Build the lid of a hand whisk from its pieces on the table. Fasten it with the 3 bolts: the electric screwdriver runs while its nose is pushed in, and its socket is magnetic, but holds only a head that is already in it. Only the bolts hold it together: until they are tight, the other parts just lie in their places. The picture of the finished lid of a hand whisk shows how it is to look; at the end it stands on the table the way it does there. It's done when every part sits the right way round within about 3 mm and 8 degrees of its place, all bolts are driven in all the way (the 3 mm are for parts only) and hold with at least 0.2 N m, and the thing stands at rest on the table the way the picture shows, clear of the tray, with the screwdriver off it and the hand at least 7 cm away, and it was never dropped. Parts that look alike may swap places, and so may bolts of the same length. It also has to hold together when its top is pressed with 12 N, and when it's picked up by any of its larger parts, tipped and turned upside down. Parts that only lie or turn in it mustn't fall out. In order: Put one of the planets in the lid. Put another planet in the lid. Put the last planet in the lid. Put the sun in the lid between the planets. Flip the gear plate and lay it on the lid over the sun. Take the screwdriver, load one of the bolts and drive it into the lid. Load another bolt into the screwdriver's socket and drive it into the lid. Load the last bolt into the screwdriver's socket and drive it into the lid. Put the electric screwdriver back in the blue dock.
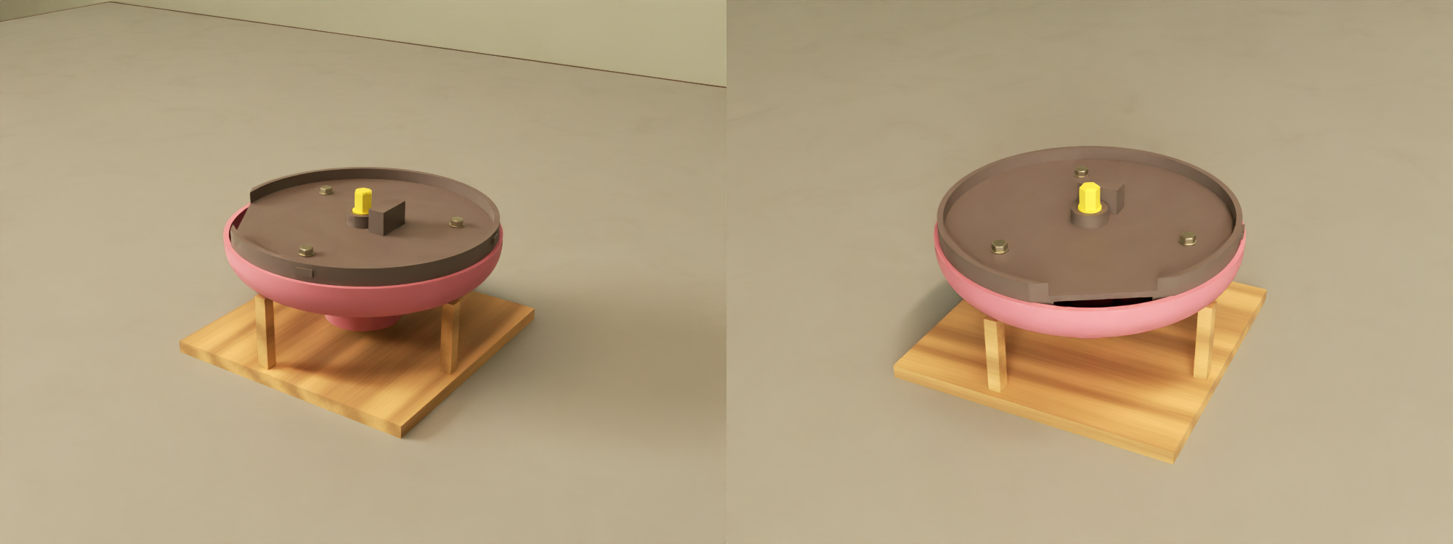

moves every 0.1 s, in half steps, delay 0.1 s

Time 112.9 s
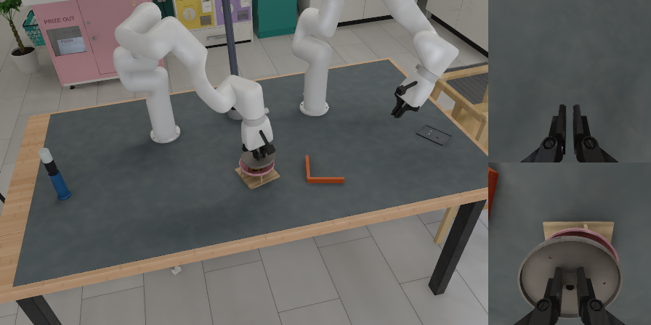C541 R494744540503600505412506452017e407635576 L628735584454588489444481580008e586634656

R498504498500498508500 L587514528516476475500
L584510527516476475500
R500500500500500502500e499504492 L584512527513476473500
R500500502 L580516525511476473500
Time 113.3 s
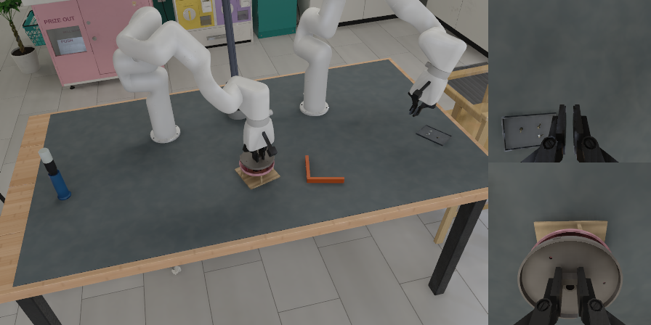C541 R494744539498600505413501451017e407637574 L646738590472596493428483567008e587635654

L580516523511476473500
L574518523511476473500e508502488
L560518517507476474500
L550518515506478477500
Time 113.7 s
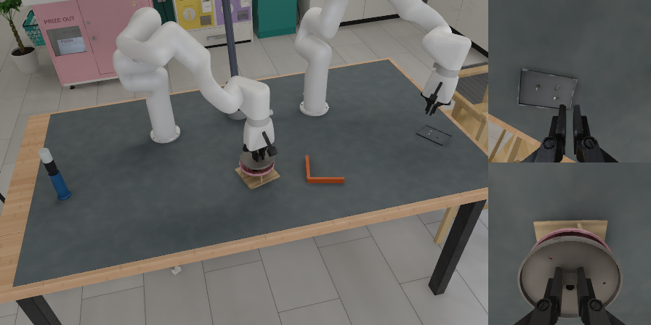C541 R494744539498600504413500451017e407637573 L663741595490600498415493552008e590636653

L542526516503486485500
L535534512
L520534508
L506526499
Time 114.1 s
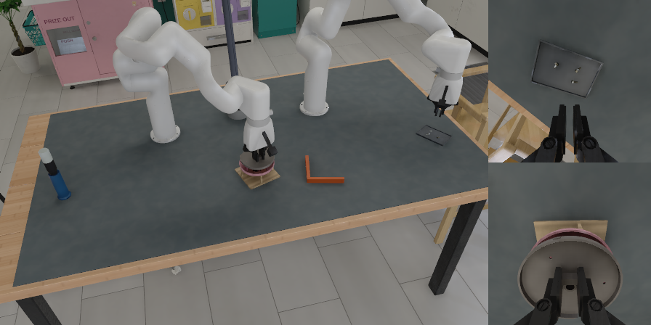C541 R494744539498600504413500451017e407637573 L671747599499600500410499544008e595639654

L497514494
hold
hold
hold
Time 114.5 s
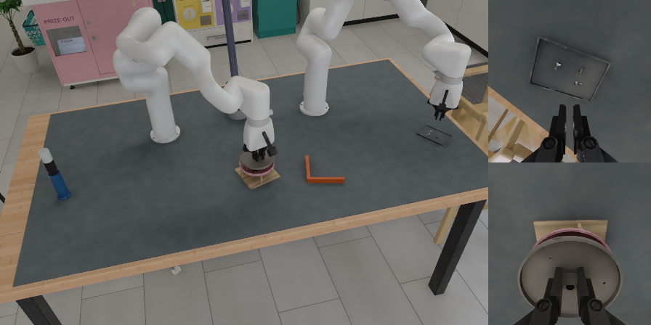C541 R494744539498600504413500451017e407637573 L671750598499600500410500544008e596640654

hold
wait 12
R498502500498498500500
R496504503498494498500e493500495
R496506503500494498500
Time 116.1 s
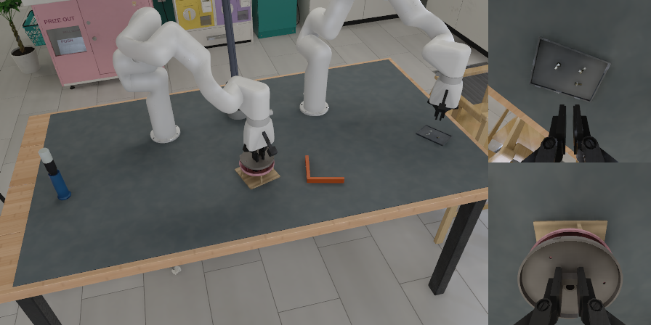C541 R494745540498600503414500450017e406637573 L671749598499600499410500544008e596639654

R498508500e493506487
R502508500500498500500
R500506500e495508485
R500506500
